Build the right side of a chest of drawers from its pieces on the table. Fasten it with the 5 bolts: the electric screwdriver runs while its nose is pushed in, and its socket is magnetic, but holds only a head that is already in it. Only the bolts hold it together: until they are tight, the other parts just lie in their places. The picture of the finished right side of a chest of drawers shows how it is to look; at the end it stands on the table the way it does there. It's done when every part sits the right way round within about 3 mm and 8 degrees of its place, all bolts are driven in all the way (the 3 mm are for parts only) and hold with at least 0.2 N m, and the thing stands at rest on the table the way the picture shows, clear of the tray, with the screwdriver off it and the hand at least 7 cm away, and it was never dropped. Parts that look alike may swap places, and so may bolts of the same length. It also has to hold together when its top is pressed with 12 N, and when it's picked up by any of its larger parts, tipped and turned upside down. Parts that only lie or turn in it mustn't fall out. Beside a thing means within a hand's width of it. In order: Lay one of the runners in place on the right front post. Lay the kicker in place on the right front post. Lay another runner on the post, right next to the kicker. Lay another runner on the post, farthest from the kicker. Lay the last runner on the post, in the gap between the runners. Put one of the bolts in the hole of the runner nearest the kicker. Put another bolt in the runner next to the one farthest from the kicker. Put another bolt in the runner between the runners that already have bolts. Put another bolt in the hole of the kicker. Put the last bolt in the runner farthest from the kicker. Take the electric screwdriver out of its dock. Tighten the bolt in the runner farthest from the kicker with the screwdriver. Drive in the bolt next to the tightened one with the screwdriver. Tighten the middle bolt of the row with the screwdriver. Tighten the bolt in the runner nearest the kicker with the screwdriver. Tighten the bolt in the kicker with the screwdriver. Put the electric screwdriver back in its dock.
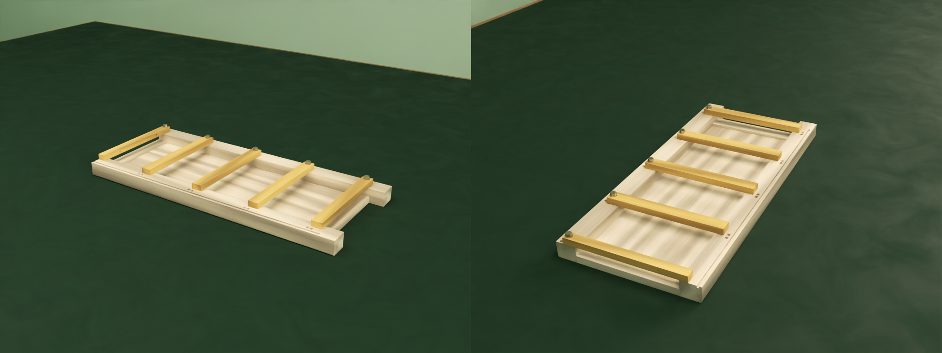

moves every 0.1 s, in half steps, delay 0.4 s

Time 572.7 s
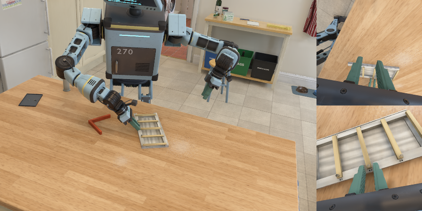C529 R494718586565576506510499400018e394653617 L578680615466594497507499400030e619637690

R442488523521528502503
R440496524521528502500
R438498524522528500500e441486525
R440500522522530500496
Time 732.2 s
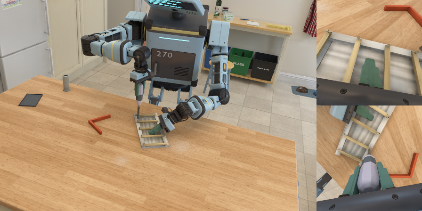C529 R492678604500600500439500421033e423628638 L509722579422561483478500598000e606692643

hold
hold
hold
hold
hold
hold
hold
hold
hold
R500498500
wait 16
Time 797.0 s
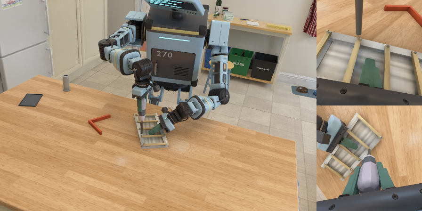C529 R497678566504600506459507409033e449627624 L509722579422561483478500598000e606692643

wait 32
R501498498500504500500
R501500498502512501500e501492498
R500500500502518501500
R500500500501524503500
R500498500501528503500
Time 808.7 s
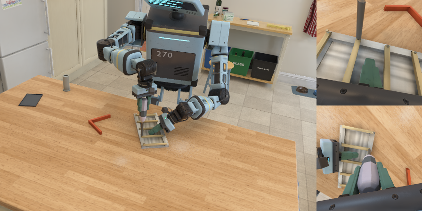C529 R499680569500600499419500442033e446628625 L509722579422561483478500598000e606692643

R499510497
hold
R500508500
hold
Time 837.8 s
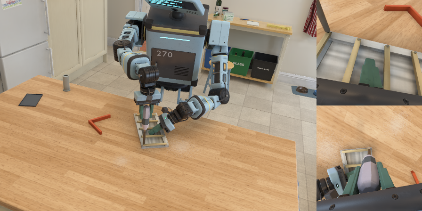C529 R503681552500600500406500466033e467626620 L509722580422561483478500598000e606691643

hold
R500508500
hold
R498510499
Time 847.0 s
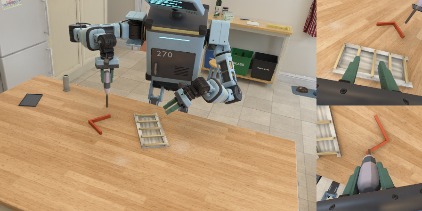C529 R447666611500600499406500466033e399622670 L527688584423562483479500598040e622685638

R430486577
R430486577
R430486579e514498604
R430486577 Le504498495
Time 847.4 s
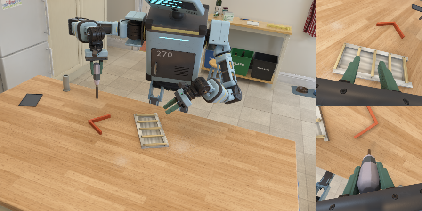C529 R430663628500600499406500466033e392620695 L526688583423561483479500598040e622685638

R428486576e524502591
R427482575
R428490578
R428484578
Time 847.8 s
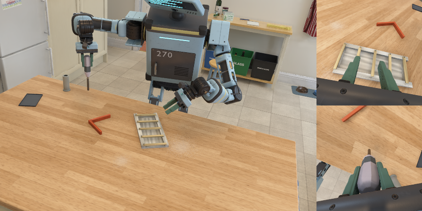C529 R414660646500600499406500466033e393618719 L526688583423561483479500598040e622686638

R426486577
R427486575e536472559
R427486575
R432492573
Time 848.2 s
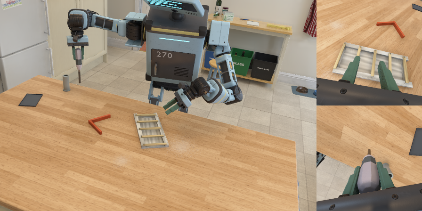C529 R396657665500600500406500465033e402618742 L526688583423561483479500598040e623685638

R439504567
R453516549
R472526529
R488522512
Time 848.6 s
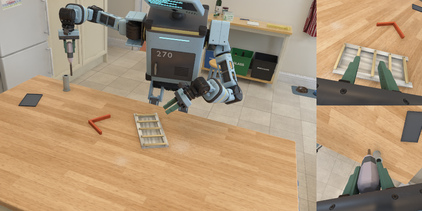C529 R382654680500600500406500466033e407614751 L526687583423561483479500598040e623685638

hold
hold
hold
hold
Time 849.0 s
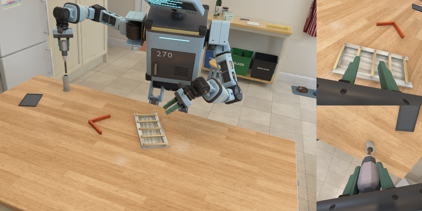C529 R371658691500600500406500465033e411614756 L526688584423561483479500598040e623685638

hold
hold
hold
hold
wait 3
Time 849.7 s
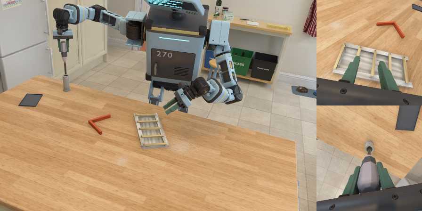C529 R371659691500600500406500466033e411614757 L526688583423561483479500598040e623685638

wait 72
R500502500
R498518499
R498538499
R498558499
R500568500
R502568501
R502562501e498514499
R500548500
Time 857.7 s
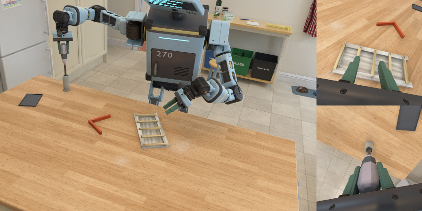C529 R371666691500600500406500466033e411614757 L526688583423561483479500598040e623685638

R499532502
R499522502
R500514500
R502508501
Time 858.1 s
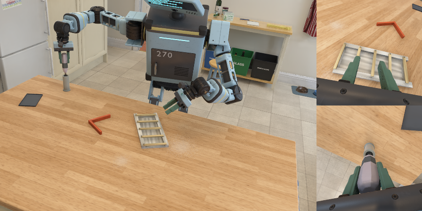C529 R371679691500600500406500465033e411616756 L526688583423561483479500598040e623685638

R500506500
hold
hold
hold
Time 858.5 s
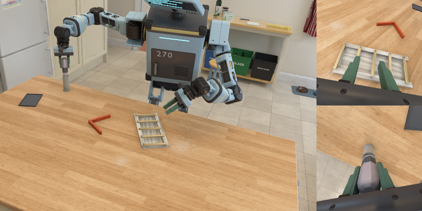C529 R371686691500600500406500465033e410617756 L526688583423561483479500598040e623685638

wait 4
R500504500500500500523
hold
hold
hold
R500494500
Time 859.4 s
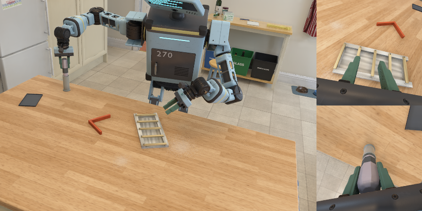C529 R371686691500600500406500466033e410617756 L527688584423561483479499598040e623685638

R500480500
R500464500
R500446500e506496507
R500434500
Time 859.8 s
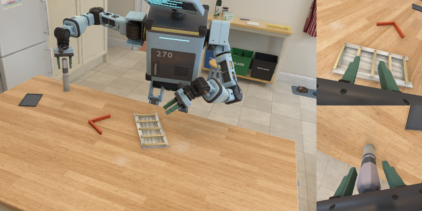C529 R371687691500600500406500466056e410617756 L526688583423561483479500598040e623685638

R500432500
R500440500
R500454500
R500470500e500502500
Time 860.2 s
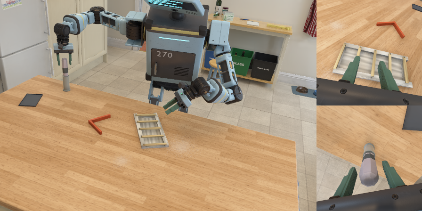C529 R371679691500600500406500466056e411616756 L526688583423561483479500598040e623685638

hold
hold
hold
hold
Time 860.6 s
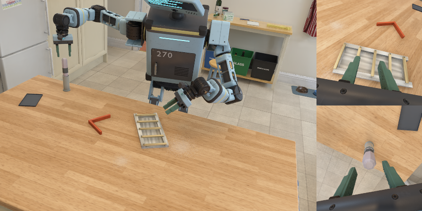C529 R371666691500600500406500466056e411614757 L526688583423561483479500598040e623685638

hold
hold
hold
hold
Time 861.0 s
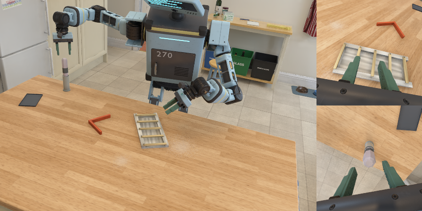C529 R371664691500600500406500466056e411614757 L526688583423561483479500598040e623685638

hold
hold
hold
hold
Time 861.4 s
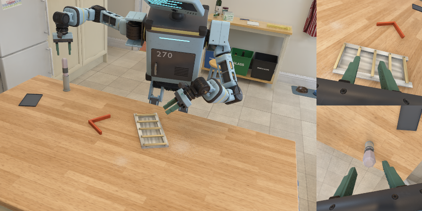C529 R371664691500600500406500466056e411614757 L526688583423561483479500598040e623685638

hold
hold
hold
hold
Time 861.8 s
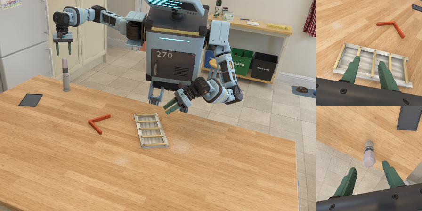C529 R371664691500600500406500466056e411614757 L526688583423561483479500598040e623685638

done
